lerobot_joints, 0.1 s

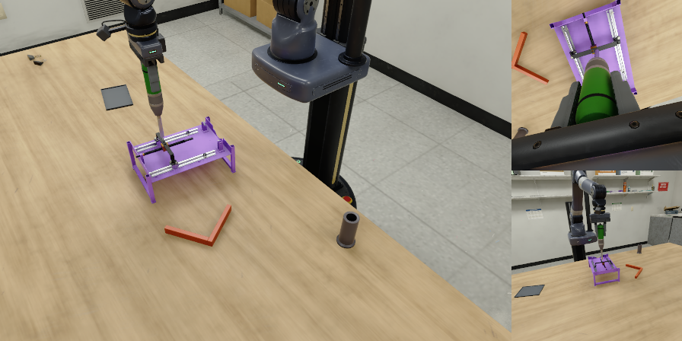R joints -7 41 69 0 69 14, 581 60 308, 0 0 -100, -12 -99 1, 37. Torso joints 590. Base. Camera 928 939 842, -45 -59 -67, -80 60 1
{"j1.pos": -6.7, "j2.pos": 41.3, "j3.pos": 69.1, "j4.pos": -0.2, "j5.pos": 69.4, "j6.pos": 13.7, "grip.pos": 33, "t1.pos": 589.6, "forward.pos": 0.0, "left.pos": 0.0, "turn_left.pos": 0.0}

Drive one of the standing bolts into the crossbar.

{"j1.pos": -6.7, "j2.pos": 41.3, "j3.pos": 69.3, "j4.pos": -0.4, "j5.pos": 69.1, "j6.pos": 13.8, "grip.pos": 0, "t1.pos": 589.7, "forward.pos": 0.0, "left.pos": 0.0, "turn_left.pos": 0.0}
